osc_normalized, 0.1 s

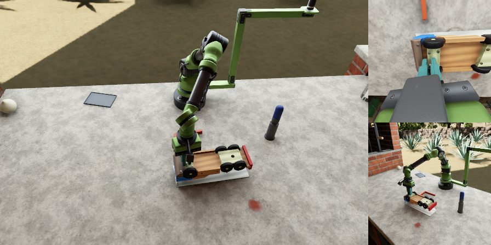R 468 -57 870, 0 0 -100, -22 97 0, 10. Camera 1060 -115 1685, -70 6 -71, 7 100 1

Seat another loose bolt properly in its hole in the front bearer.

[0.002, 0.000, -0.005, 0.000, 0.000, 0.000, 0.78]
